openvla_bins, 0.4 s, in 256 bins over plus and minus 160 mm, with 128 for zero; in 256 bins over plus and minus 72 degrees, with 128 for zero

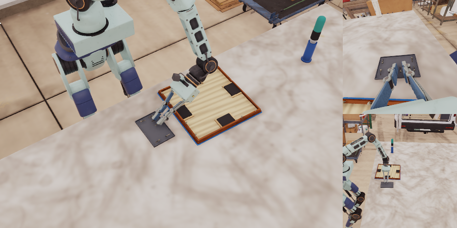R -47 15 1357, -65 75 14, -66 -64 39, 16. Base. Camera 1099, -1 -63 -78

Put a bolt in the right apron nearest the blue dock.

129 132 134 121 135 127 21 128 128 128
